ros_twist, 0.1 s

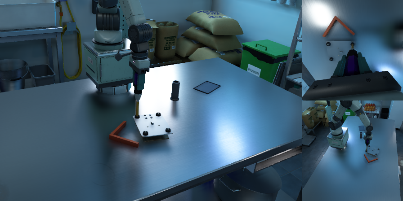R 402 -65 195, 0 0 -100, -100 4 0, 32. Camera 1450 -645 749, -75 47 -46, 50 86 6

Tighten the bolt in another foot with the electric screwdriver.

twist: {linear: {x: 0.002, y: -0.007, z: -0.006}, angular: {x: 0.00, y: 0.00, z: 0.00}}
gripper: {position: 0.000}
